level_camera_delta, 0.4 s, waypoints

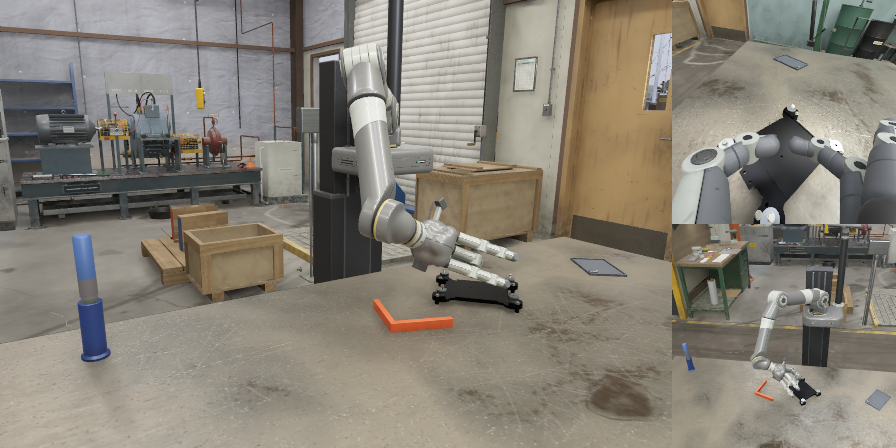R 309 336 1095, 77 45 44, 53 -8 -85, 10, tips 0 -18 158, 30 122 160, 0 16 160, -30 124 157. Base. Camera 426, 0 22 98, 100 0 0

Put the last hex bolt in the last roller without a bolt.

R577488535488534522490t500503499i500497502m500495498r500495504 B500500500
